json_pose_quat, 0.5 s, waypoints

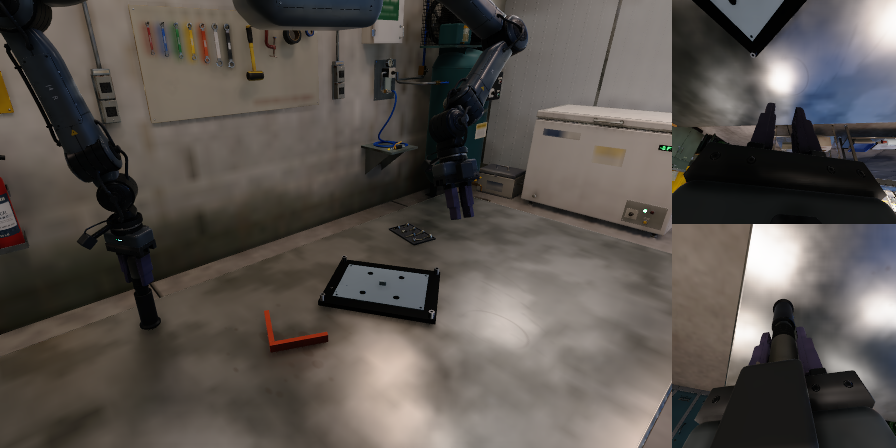R 30 -469 133, 0 0 -100, 70 71 0, 35. L 295 244 254, 41 -3 -91, 9 100 1, 26. Base. Camera 939 -398 608, -82 40 -40, 44 90 -1
{"right": {"position": [0.030, -0.469, 0.133], "rotation": [0.001, -0.379, -0.925, 0.000], "gripper": 0.035}, "left": {"position": [0.295, 0.244, 0.254], "rotation": [0.212, 0.045, 0.976, -0.007], "gripper": 0.026}, "base": [0.000, 0.000, 0.000]}

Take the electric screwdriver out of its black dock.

{"right": {"position": [0.031, -0.469, 0.145], "rotation": [0.001, -0.379, -0.925, 0.002], "gripper": 0.022}}
